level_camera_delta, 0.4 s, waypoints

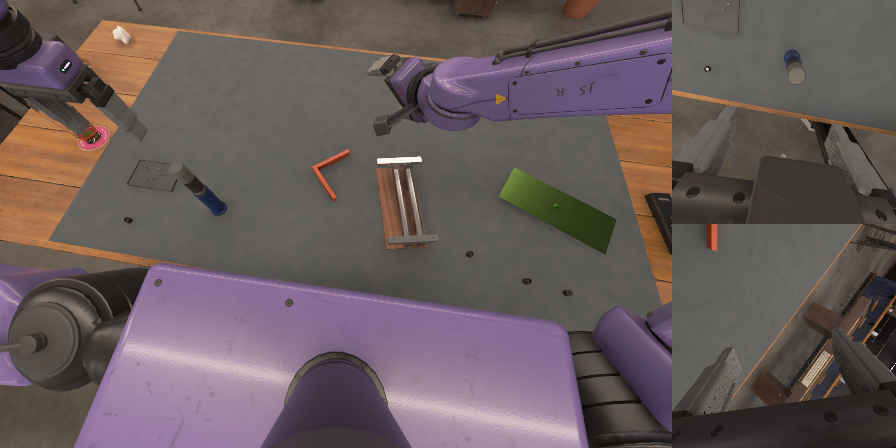R 112 373 442, -26 60 75, -67 -67 30, 94. L -373 315 292, 0 100 0, 99 0 -15, 94. Base. Camera 672, 0 93 36, 100 0 0

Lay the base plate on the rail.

R567554452473447490500 L500500500 B500500500
